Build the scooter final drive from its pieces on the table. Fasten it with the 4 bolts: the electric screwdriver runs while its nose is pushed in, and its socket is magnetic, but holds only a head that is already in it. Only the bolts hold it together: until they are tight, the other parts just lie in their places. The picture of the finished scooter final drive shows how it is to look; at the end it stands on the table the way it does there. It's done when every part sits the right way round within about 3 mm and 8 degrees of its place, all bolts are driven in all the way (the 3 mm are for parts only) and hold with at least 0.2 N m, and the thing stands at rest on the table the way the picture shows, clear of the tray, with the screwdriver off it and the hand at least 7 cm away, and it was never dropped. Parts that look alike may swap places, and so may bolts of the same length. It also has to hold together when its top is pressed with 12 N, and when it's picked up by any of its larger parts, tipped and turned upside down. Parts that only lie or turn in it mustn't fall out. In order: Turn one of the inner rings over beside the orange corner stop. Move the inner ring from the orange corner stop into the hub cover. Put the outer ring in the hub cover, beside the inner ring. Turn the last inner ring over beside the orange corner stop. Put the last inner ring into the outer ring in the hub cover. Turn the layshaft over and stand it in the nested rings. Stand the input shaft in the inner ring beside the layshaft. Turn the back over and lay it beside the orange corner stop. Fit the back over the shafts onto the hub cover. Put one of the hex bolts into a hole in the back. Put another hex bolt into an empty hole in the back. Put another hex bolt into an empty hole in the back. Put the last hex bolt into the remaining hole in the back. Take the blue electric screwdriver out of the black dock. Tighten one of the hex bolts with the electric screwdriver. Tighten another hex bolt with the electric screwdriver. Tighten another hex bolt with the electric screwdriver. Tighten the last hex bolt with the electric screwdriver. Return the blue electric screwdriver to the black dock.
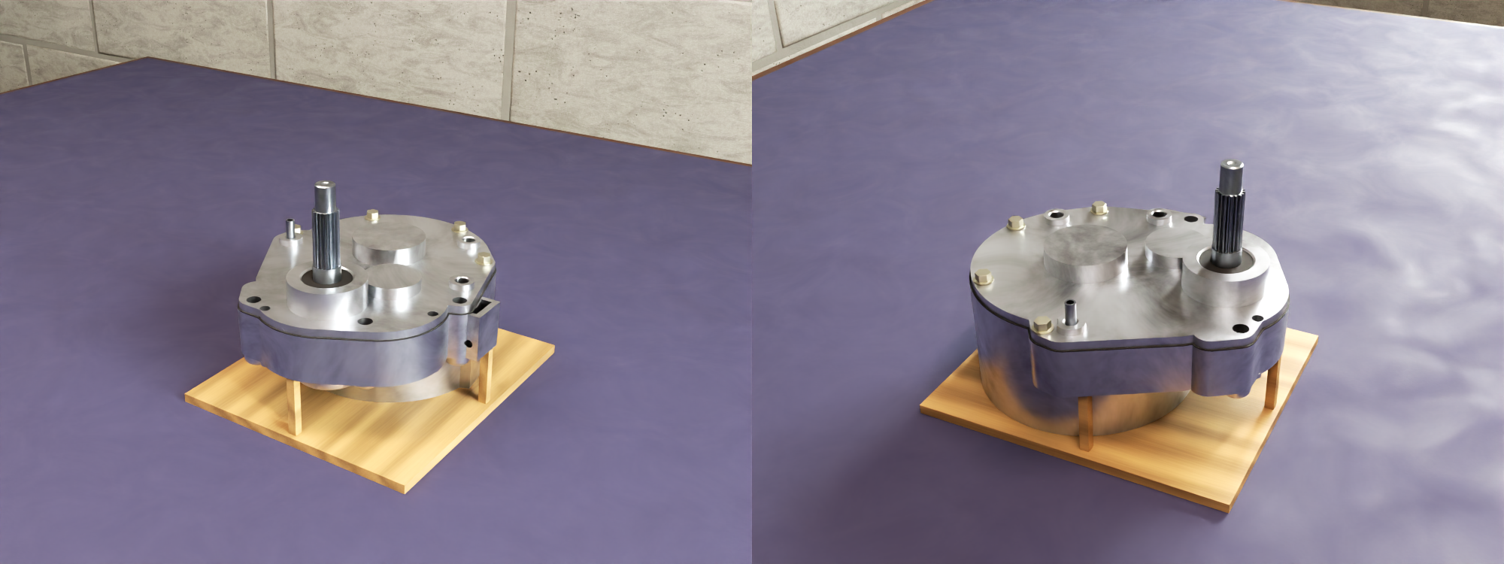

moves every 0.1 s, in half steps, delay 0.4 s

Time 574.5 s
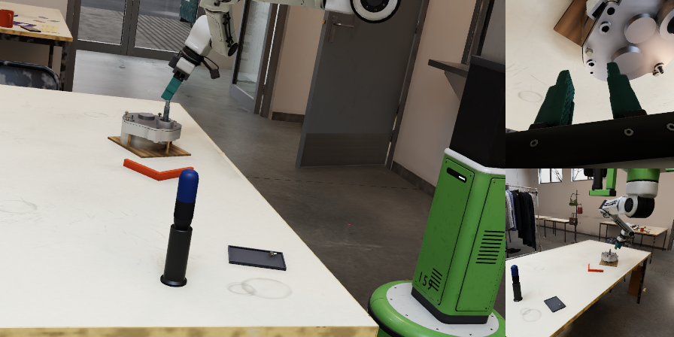C516 R451600773461592500500500400040e484506697

R500494500
hold
hold
hold
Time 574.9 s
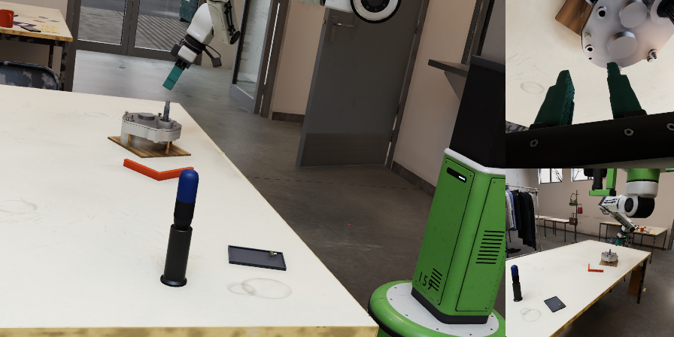C516 R451593774460592500500500400040e483502697

B499501500
B498506500
B496512500
B494519500
B491525500
B489530500
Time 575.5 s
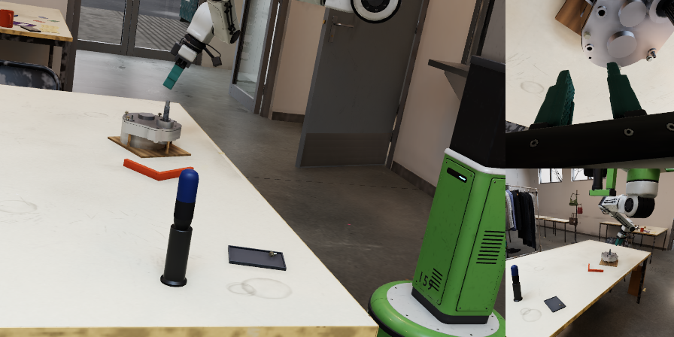C516 R451593773461592500500500400040e484502696

B488536500
B486541499
B484546500
B483549500
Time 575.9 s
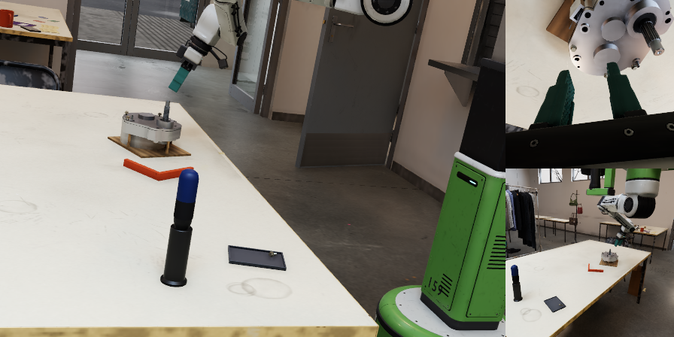C516 R457593765461592500500500400040e488502690

B482552500
B481555500
B480556500
B480556500
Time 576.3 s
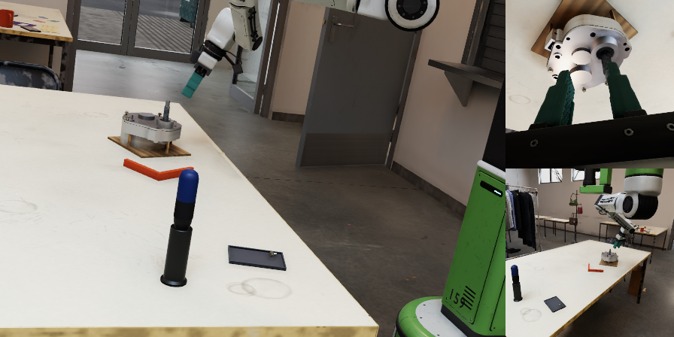C516 R470593747461592500500500400040e503502670

B481556499
B481555499
B481553500
B482551500
